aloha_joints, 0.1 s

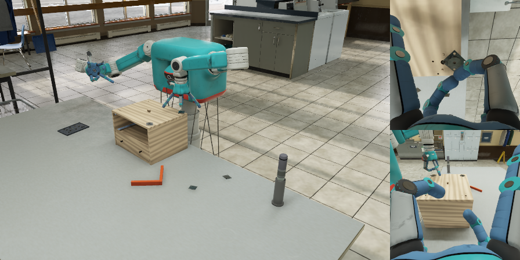R joints 30 55 -13 98 -36 67 -113, 445 -216 1096, 0 100 0, 71 0 -71, 40, tips 0 -27 111, 90 0 114, 0 27 111, -96 0 109. L joints 95 78 -84 142 -80 77 -56, 295 245 982, 0 0 -100, -74 -68 0, 0, tips 0 7 104, 87 0 116, 0 -4 100, -88 0 115. Torso joints 429. Base. Camera 1349 1373 1588, -64 -63 -43, -70 71 0
[1.653, 1.368, -1.470, 2.479, -1.392, 1.345, -0.975, 0.00, 0.000, 0.007, 0.104, 0.087, 0.000, 0.116, 0.000, -0.004, 0.100, -0.088, 0.000, 0.115, 0.531, 0.962, -0.222, 1.715, -0.634, 1.172, -1.971, 0.32, 0.000, -0.027, 0.111, 0.090, 0.000, 0.114, 0.000, 0.027, 0.111, -0.096, 0.000, 0.109, 0.429, 0.000, 0.000, 0.000]

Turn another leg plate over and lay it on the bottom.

[1.653, 1.369, -1.470, 2.479, -1.393, 1.345, -0.975, 0.15, 0.000, 0.017, 0.110, 0.096, 0.000, 0.109, 0.000, -0.017, 0.110, -0.097, 0.000, 0.109, 0.531, 0.963, -0.222, 1.715, -0.634, 1.172, -1.971, 0.31, 0.000, -0.027, 0.111, 0.094, 0.000, 0.110, 0.000, 0.026, 0.111, -0.096, 0.000, 0.109, 0.429, 0.000, 0.000, 0.000]
